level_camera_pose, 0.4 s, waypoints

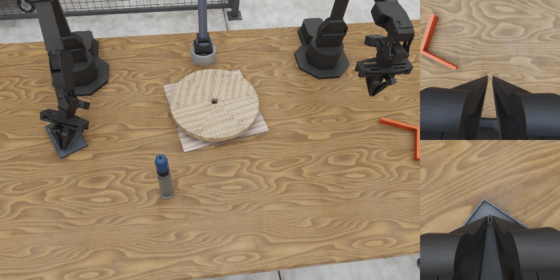R -455 967 601, -18 84 -51, -95 -1 32, 6. L 505 787 692, 2 100 -10, -99 1 -10, 6. Camera 1744, 2 84 55, 100 -2 0
R386742400482584449405499532006 L626697423502600490401501490006

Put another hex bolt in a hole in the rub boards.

R387739400482585450406500533000 L626697423502600491401501490006
